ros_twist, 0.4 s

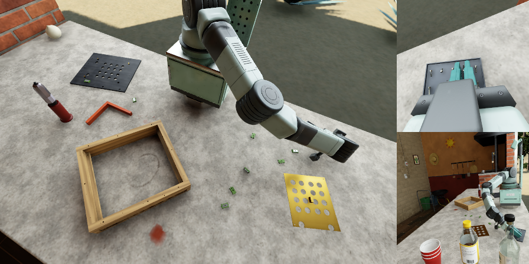R -29 595 21, -77 19 -61, 24 97 1, 11. Camera 604 231 644, -51 -19 -84, -44 89 6

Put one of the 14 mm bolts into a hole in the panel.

twist: {linear: {x: 0.000, y: -0.001, z: 0.004}, angular: {x: 0.00, y: 0.00, z: 0.00}}
gripper: {position: 0.000}
